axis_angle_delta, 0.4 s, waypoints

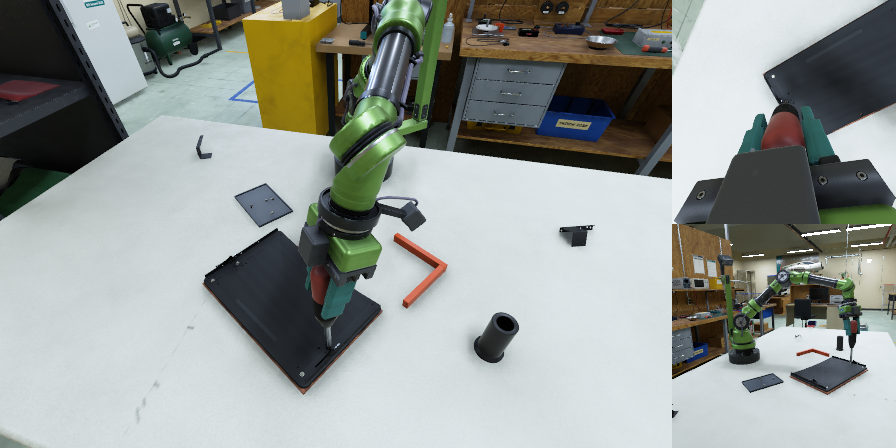R 444 -344 172, -1 -26 -97, -100 1 1, 41. Camera 678 -441 542, -65 33 -69, 47 88 -2

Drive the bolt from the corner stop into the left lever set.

position: 0.0 0.0 -0.4; gripper: 3.1
